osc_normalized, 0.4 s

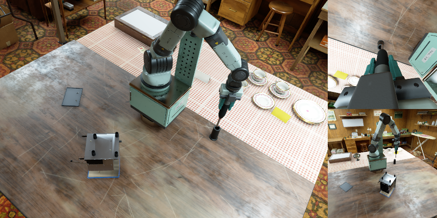R -51 342 284, 1 0 -100, 53 -85 0, 35. Camera 862 543 1198, -58 -33 -75, -59 80 10

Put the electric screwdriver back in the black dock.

[-0.135, -0.006, -0.236, -0.008, 0.007, -0.049, 0.99]
